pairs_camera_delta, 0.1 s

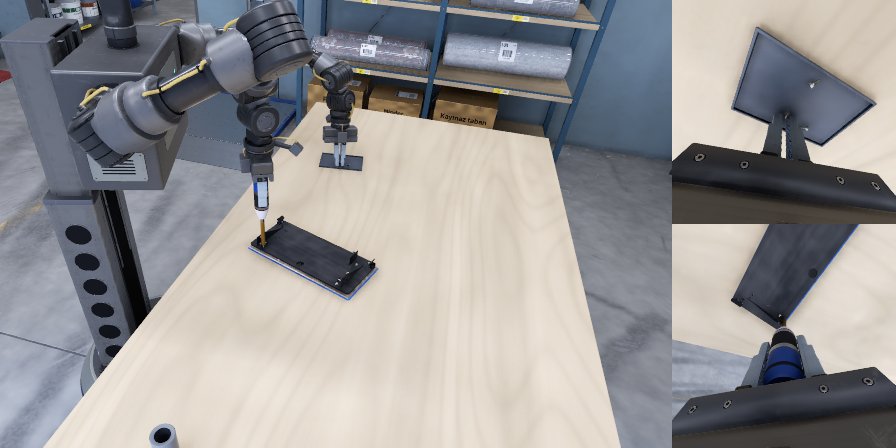R -180 -66 1163, -6 80 59, 25 58 -77, 35. L 12 -213 1649, -2 91 40, 98 -6 18, 7. Base. Camera 1575, 6 -81 -59

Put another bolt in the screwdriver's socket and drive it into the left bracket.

R: position x=+0 y=-1 z=-1 rotation rx=+0.0 ry=+0.0 rz=-0.1 grip=-10 | L: position x=+1 y=+2 z=-1 rotation rx=+9.2 ry=-0.5 rz=+1.6 grip=+1 | base forward=+0 left=+0 turn_left=+0.0
